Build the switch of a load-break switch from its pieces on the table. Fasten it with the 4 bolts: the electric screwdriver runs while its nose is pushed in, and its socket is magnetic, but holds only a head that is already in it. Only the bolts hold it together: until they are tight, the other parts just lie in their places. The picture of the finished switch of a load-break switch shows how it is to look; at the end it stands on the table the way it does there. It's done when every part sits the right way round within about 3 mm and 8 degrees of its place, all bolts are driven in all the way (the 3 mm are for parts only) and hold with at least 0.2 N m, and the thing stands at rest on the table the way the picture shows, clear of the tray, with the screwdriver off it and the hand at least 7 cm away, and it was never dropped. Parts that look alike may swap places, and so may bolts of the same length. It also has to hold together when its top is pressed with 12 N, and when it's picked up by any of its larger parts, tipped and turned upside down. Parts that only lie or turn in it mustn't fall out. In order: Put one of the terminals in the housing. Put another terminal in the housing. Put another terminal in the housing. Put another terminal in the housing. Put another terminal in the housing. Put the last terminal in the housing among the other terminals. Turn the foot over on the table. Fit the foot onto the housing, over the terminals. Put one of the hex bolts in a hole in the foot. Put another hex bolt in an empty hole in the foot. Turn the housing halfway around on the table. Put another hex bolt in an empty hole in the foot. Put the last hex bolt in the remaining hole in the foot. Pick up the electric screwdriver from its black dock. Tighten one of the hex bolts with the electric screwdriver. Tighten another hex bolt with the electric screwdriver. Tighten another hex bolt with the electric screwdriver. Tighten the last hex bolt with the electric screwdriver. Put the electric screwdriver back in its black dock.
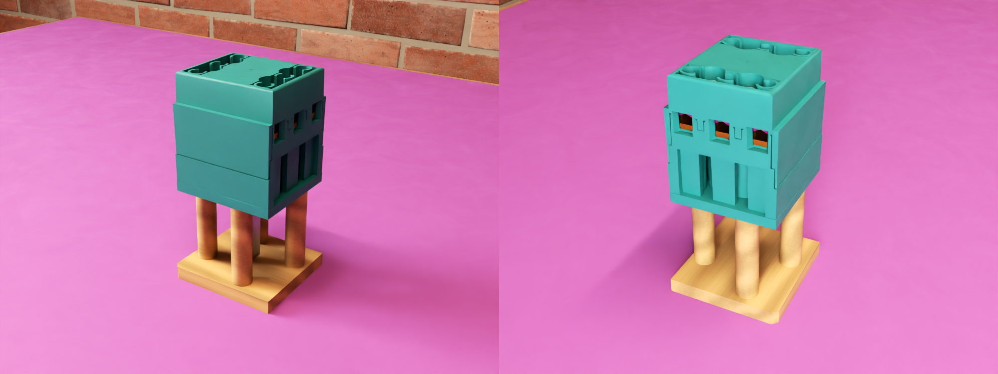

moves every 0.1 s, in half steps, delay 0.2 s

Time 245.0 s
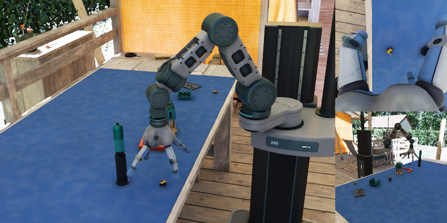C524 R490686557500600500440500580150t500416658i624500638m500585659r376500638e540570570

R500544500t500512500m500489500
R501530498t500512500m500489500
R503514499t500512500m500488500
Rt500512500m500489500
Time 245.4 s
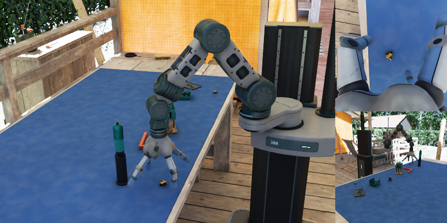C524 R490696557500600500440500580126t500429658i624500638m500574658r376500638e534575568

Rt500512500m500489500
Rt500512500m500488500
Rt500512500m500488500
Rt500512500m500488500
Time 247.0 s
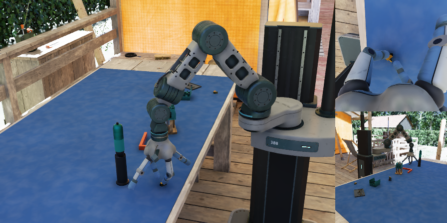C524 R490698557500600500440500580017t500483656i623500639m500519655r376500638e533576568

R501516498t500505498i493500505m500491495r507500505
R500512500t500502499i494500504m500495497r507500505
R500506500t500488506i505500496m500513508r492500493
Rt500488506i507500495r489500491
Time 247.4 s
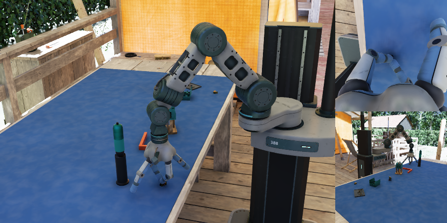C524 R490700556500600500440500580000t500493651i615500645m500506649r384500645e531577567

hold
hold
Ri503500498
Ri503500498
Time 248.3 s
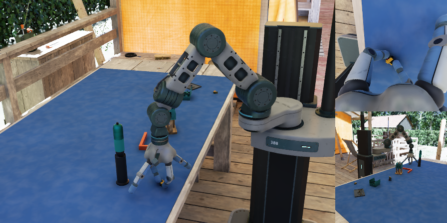C524 R490702557500600500440500580019t500481657i623500639m500519657r376500638e531577567

R501502498
R501504498
R500504500
R500500500
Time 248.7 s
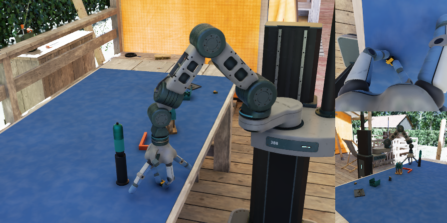C524 R491702557500600500440500580019t500481657i624500638m500519657r376500638e531578567

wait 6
Rt500505500m500496500
R499504502
R499506502t500505500m500496500
Rt500505500m500496500
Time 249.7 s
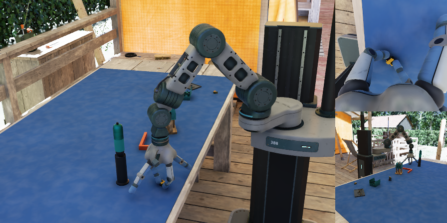C524 R491702556500600500440500580015t500483658i624500638m500518657r376500638e530578567

Rt500505500m500496500
Rt500505500m500496500
Rt500501499m500499499
Rt500504497i499500501m500494496r501500501
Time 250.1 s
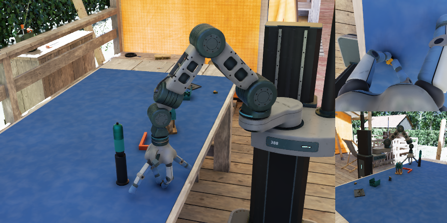C524 R491702556500600499440501580007t500488658i624500638m500514658r376500638e530578567

Rt500506496i497500503m500489494r505500504
Rt500507496i494500505m500488494r507500506
R502504501i493500505r507500506
Ri493500505m500490495r507500505
Ri493500505r507500505
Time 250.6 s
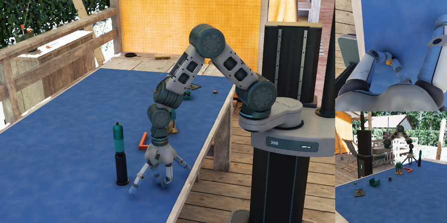C524 R490702557500600500440500580005t500489657i621500640m500513656r380500642e530578567

R502502501i494500504r507500505
R502496501i494500504m500491496r507500505
R502486501t500505498i494500504r507500505
R500468500m500492496r507500504
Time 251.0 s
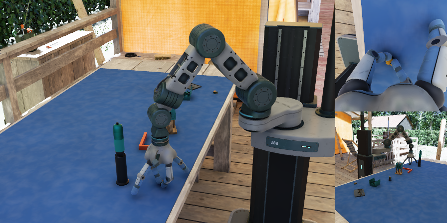C524 R490702557500600500440500580004t500489656i613500646m500513656r388500648e530578567

R498452499i495500503r504500502
R497432501i495500503
R497414501r503500502
R499400502i496500503r504500502
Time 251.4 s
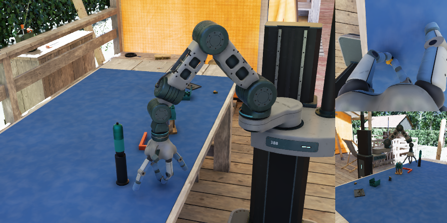C524 R490697557500600500440500580005t500489657i607500650m500513657r396500653e534575568

R499394502i496500502
R498390506501502498500i495500503r501500500
R497392508i495500503r502500500
R496396517501506498500r502500501
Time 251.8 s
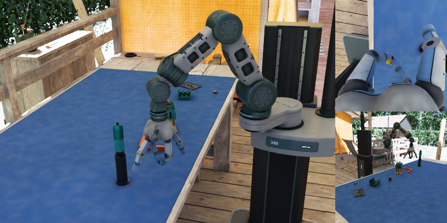C524 R490677557499600500440500580005t500489657i602500653m500513657r400500655e546567571

R494404527501508498500r503500501
R489414548501516498500
R484424566500522500500
R478442582500528500500
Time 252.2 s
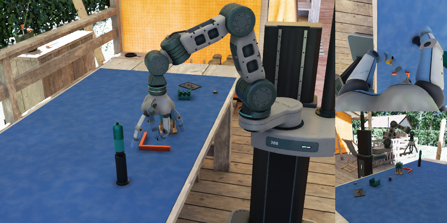C524 R490655560500600500443500582005t500489657i598500656m500513657r402500655e555563575

R476460593501530498500
R477478595501532498500
R477490598500534500500
R475496601500534500500t500504498
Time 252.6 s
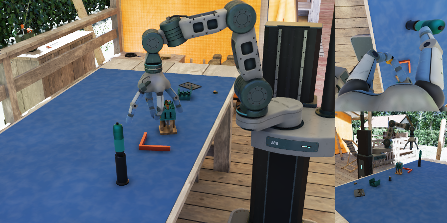C524 R486643576499600500459500591005t500489657i597500656m500513657r403500656e556562581

R473496605500534500500
R470502605500534500500
R474510603500534500500
R478528596500532500500
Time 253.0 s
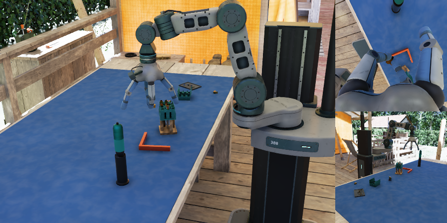C524 R481641597500600500482500598005t500489657i597500656m500513657r403500656e551563588

R484546588502530501500
R487568569502524501500
R489586545502516501500
R493598524500508500500
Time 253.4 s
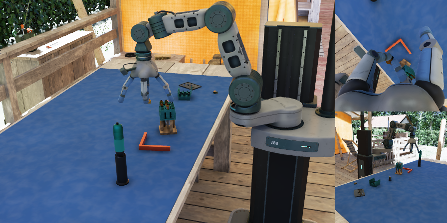C524 R476647617500600499506501600005t500489657i597500656m500513657r403500656e543565597

R498602513502504501500
R500604507
R499606502
R498598499
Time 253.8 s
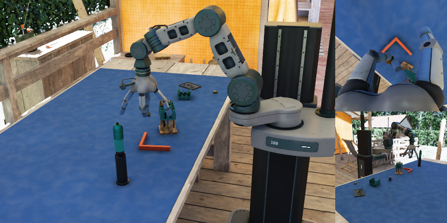C524 R474666624501600500514500599005t500489657i597500656m500513657r403500656e535570602

R501584498
R502560497
R502542497
R501522496
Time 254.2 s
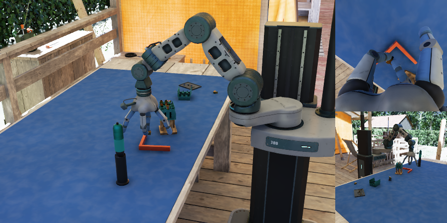C524 R474686625500600500514500599005t500489657i597500656m500513657r403500656e527576605

hold
hold
hold
R500500500
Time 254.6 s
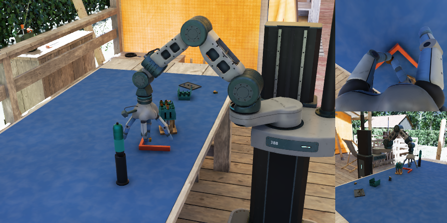C524 R474692624500600500514500599005t500489657i597500656m500513657r403500656e525578606

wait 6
R500502500499500497500m500493497r499500500
R497514501499500487500t500503498i502500499m500494497r498500499
R496530499497500476500t500503499i504500498m500495498r496500498
R496532499496500478500i506500497r494500497
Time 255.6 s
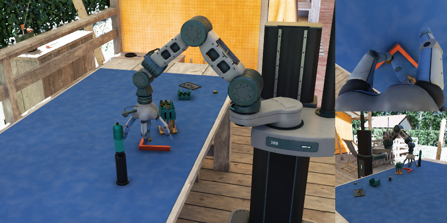C524 R474692624500600500514500599005t500489657i597500656m500513657r403500656e524579606

R497524501498500489500t500502499i506500497m500496498r494500497
R500514500499500497500i506500497r494500497
R503514499i505500497r495500497
Ri505500497r495500497
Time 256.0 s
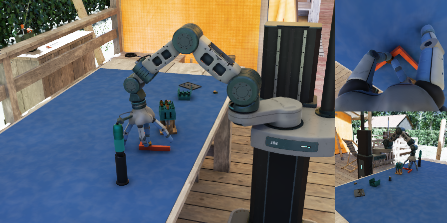C524 R474697624513599498514500599005t500488657i602500654m500513657r398500653e517586608

Rm500496498
Ri503500498m500497498r497500498
hold
Ri502500499r498500499
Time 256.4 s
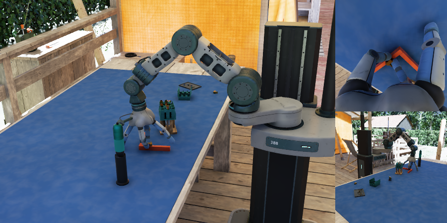C524 R474699624514599498514500599005t500488657i608500650m500513657r392500650e516587608

hold
R500502500i501500499
R500500500i501500499
R497490501m500497499
R496478502r499500500
R482478512501500506500
R468488522501500513500
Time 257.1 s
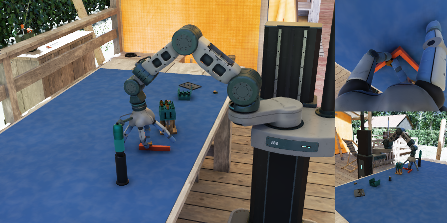C524 R474698624514599498514500599006t500488657i611500648m500513656r389500649e517586608

R457498531503500517500r497500497
R455498535502500518500r495500496
R454498532502500518500m500496498r496500497
R459500533502500518500r502500501
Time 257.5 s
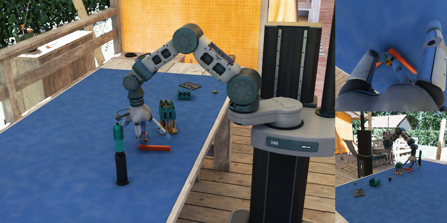C524 R468696628507600499514500599006t500488657i611500648m500513657r388500648e517586610

R474512521503500514500r503500502
R490524508502500511500r501500501
R499526497r502500501
R504518498499500504500
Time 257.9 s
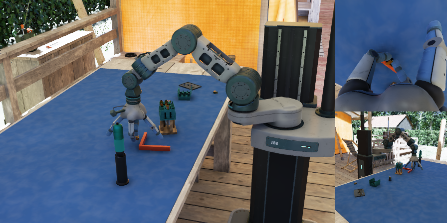C524 R459696634495600501514500599006t500488657i611500648m500513657r387500647e516588613

R506510499501500503500r500500499
R507504500r501500500
R508502498
R507500500r501500501
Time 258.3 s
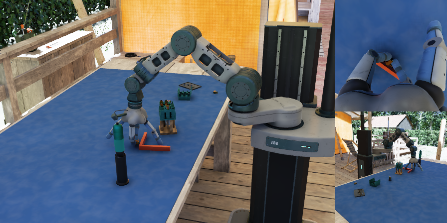C524 R460700634491600501514500599006t500488657i611500648m500513657r388500648e516588613

R504498501
R503494499
R503494499499500497500
R503492499
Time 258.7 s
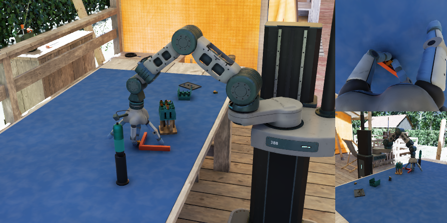C524 R461701634491600502514500599006t500488657i611500648m500513657r389500648e517588613

R504494498499500494500
R506492499499500494500
R506494499498500492500
R506494499498500492500
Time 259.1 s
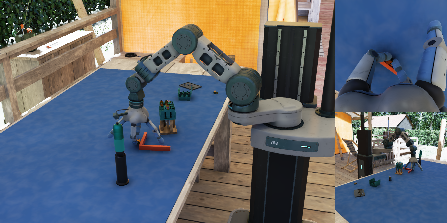C524 R461699634493600501514500599006t500488657i611500648m500513657r389500648e517587613

R506496499499500490500
R507496500498500489500
R509496497497500486500
R509498497497500486500
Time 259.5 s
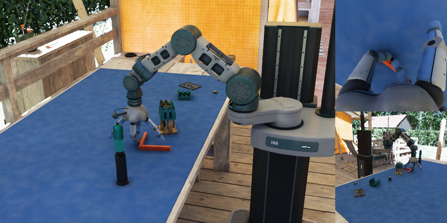C524 R462698634498600501514500599006t500488657i611500648m500514657r389500648e516588613

R507498497499500487500
R506498502499500487500
R506498499498500484500
R506498499497500486500
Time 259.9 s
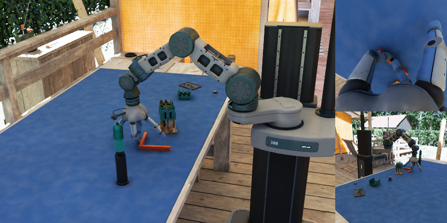C524 R464697633508600499514500599006t500488657i612500648m500514657r389500648e514590614

R499498502499500494500
R492498504501500506500
R483500503503500514500
R480500501503500521500
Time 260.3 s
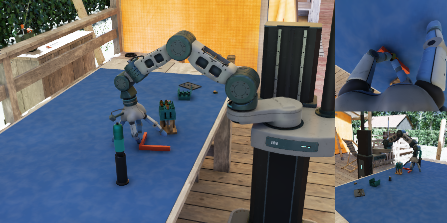C524 R465697633516599498514500599006t500488657i612500648m500513657r389500648e512593615

R483504503503500521500
R487506501502500516500
R491512499502500508500
R496514499
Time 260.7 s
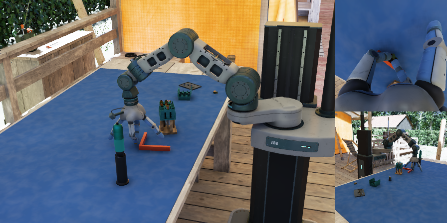C524 R461697634504600500514500599006t500488657i612500648m500513657r389500648e514591614

hold
R502502501
hold
hold
